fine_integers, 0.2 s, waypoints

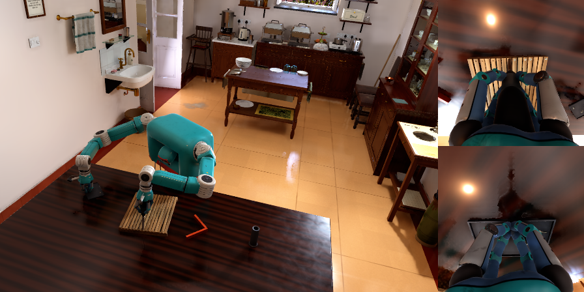R 561 -210 776, 1 1 -100, -87 -50 -1, 0, tips 0 -7 124, 6 0 124, 0 6 123, -6 0 123. L 502 292 918, 12 -2 -99, 99 -12 12, 22, tips 0 19 123, 19 0 122, 0 -16 121, -16 0 121. Base. Camera 1261 1415 2069, -66 -57 -49, -69 72 8
56114,-21020,77630,-27088,15724,-48,0,0,-651,12382,633,0,12411,0,563,12342,-558,0,12350,50232,29193,91810,22790,20264,1192,2230,0,1932,12260,1851,0,12217,0,-1637,12137,-1607,0,12149,0,0,0

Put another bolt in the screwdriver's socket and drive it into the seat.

56071,-20893,77326,-27112,15724,6,0,0,716,11559,-1408,0,11130,0,-1285,11118,1326,0,11127,50393,29340,91486,22783,20301,1362,734,-100,-84,11138,-1247,-500,10120,-500,1460,9838,1491,-400,9852,-5,1,2
